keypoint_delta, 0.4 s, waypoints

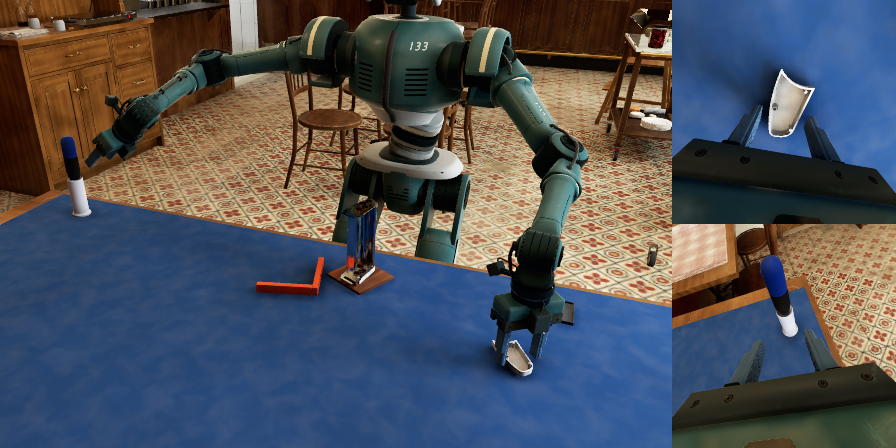R -592 490 1354, -70 64 31, 41 1 91, 56. L 333 646 795, -1 100 0, 96 1 27, 60. Base. Camera 670, 1 44 90, 100 -1 0

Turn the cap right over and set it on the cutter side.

R500500500 L500513500500500500500500500 B500500500
